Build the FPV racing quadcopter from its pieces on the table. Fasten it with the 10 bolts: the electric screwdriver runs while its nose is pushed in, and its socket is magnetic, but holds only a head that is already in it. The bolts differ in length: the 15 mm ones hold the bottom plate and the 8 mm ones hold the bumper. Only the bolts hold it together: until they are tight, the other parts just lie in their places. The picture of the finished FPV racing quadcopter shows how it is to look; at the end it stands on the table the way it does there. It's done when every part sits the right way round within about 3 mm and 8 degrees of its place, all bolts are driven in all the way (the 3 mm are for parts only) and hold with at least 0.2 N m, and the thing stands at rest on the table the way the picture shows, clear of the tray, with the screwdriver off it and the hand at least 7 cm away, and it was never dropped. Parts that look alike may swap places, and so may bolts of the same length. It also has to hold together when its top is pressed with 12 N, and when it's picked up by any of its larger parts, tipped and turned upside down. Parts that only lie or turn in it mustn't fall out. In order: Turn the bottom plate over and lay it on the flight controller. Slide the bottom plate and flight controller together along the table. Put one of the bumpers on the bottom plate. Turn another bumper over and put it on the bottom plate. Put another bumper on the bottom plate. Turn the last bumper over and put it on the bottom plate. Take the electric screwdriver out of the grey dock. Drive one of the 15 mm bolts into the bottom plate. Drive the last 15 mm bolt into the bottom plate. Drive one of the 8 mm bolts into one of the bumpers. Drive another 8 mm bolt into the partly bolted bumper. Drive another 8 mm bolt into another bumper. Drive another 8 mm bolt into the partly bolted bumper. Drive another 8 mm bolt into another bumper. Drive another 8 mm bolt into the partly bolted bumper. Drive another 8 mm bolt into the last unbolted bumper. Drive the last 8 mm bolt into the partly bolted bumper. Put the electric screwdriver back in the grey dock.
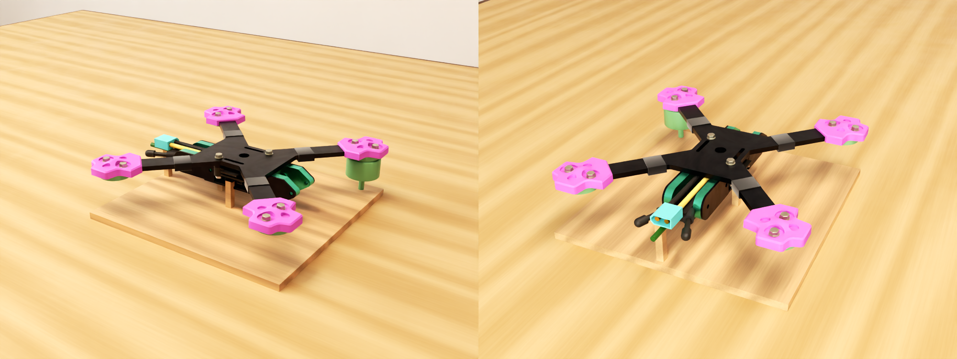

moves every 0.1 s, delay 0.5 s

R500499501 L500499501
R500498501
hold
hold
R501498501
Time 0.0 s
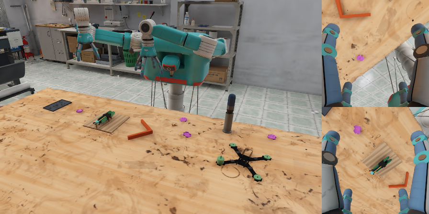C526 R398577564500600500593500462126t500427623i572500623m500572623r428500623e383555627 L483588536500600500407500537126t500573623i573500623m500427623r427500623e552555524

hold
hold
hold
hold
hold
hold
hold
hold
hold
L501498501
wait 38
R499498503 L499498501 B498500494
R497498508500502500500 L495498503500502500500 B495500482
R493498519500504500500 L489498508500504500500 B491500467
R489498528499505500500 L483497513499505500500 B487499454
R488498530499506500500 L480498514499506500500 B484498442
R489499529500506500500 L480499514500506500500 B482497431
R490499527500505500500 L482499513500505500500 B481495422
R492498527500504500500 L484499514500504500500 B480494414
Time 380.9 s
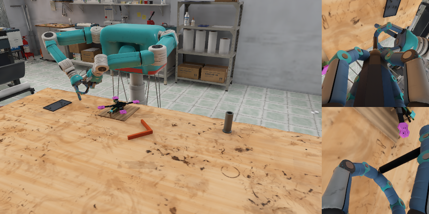C526 R383638575557574465447500415000t500495611i583500618m500505611r416500618e312570647 L399614557451568554414473456028t500520622i521500622m500479622r480500622e495571547

Rt500511491i498500501 Li465503474m497536473r536503474
Rt500511490m500481480r502500501 Li465503474m497536473r536503474
Rt500512490i498500501r502500501 Li465503474m497536473r536503474
Rt500512489m500480479r502500501 Li465503474m497536473r536503474
R500498501t500513489i498500501m500479478r502500501 Li465503474m497536473r536503474
R499499502t500513488m500479477 Li465503474m497536473r536503474
R498501504i498500501m500478476r502500501 L500499501496506504500i465503474m497536473r536503474
R495502508t500514487i498500501m500478475r502500501 L500499501486519515500i465503474m497536473r536503474
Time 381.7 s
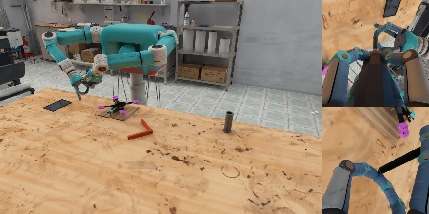C526 R383638575557574464447500415000t500496611i582500619m500505611r418500619e312570647 L399614557451568554414473456028t500520622i521500622m500479622r480500622e495571547

R493501510t500513488m500481480 L500498501478530525500i465503474m497536473r536503474
R493502509m500480479r502500501 L501497501475535529500i465503474m497536473r536503474
R496501506t500514487i499500501 L501497500474536529500i465503474m497536473r536503474
Rt500514486i498500501m500478477r502500501 L501498500474536529500i465503474m497536473r536503474
Rt500515485m500478476 L500497501475536530500i465503474m497536473r536503474
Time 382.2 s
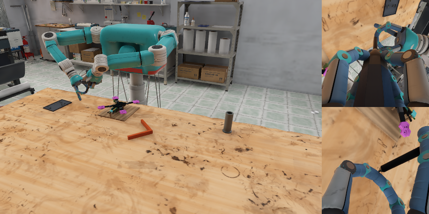C526 R382639576557574464447500415000t500497610i580500620m500503610r420500619e311570648 L399614557451568555413467464028t500520622i521500622m500479622r480500622e495571547

Ri498500501m500477475r502500501 L500498500475536530500i465503474m497536473r536503474
Rm500478476 L500497499479530525500i465503474m497536473r536503474
Rt500514486m500478477 L501498500488517513500i465503474m497536473r536503474
Rt500514487m500479479 L501498501496505504500i465503474m497536473r536503474
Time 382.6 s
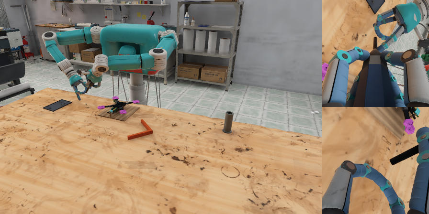C526 R380640579557574464447500415000t500498610i578500621m500503610r422500620e310570652 L399614557451568554438429533028t500520622i521500622m500479622r480500622e495577548

Ri501500500r499500500 Li465503474m497536473r536503474
Rt500512489i502500499m500482483 Li465503474m497536473r536503474
Rt500510491i503500498m500484486r497500499 Li465503474m497536473r536503474
Ri503500498m500485486r496500498 Li465503474m497536473r536503474
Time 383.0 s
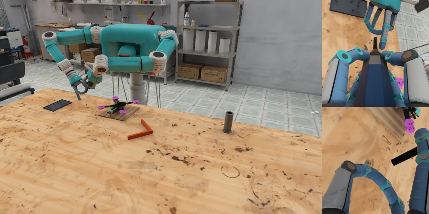C526 R380640579557574464447500415000t500498610i577500621m500503611r423500621e310570652 L399614557451567555483430570028t500520622i521500622m500479622r480500622e495581549

Ri504500498r496500498 Li465503474m497536473r536503474
Rr497500498 Li465503474m497536473r536503474
Ri503500499 Li465503474m497536473r536503474
Ri501500499r498500499 Li465503474m497536473r536503474
Li465503474m497536473r536503473
